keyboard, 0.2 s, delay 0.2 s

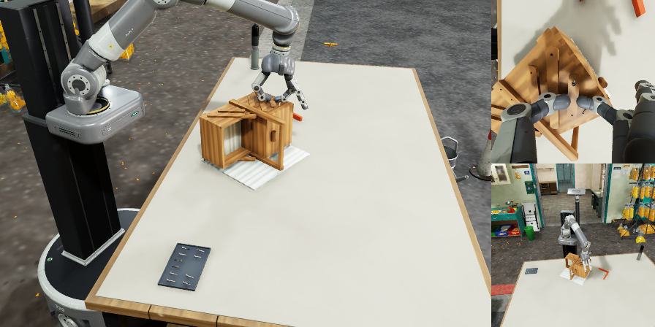R 91 671 1420, -13 99 -2, 99 13 11, 9, tips 0 -17 158, 30 113 166, 0 16 160, -30 113 166. Base. Camera 855, 0 55 84, 100 0 0

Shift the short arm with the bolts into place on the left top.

> x4
